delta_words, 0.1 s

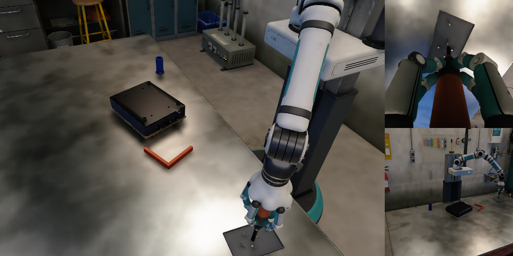R 191 631 402, -1 100 0, -26 0 -97, 30, tips 0 -21 146, 21 -7 146, 13 20 146, -14 20 146, -22 -7 146. Base. Camera 773, 2 65 76, 100 -2 0

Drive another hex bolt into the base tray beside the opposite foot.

R up 1 close 15t500517490i475514482m478476479r522476478l528511481 B500500500
